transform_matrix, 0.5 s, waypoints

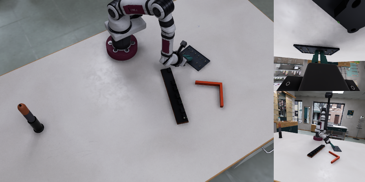R 253 267 20, -16 75 -64, -98 -21 0, 6. Camera 888 -409 1184, -44 25 -86, 50 86 -1
matrix: 0.136 -0.978 -0.161 0.253 -0.627 -0.211 0.750 0.267 -0.767 -0.002 -0.642 0.020; gripper: 0.006

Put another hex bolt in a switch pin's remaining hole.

matrix: 0.203 -0.959 -0.199 0.296 -0.680 -0.284 0.676 0.231 -0.704 -0.002 -0.710 0.053; gripper: 0.005
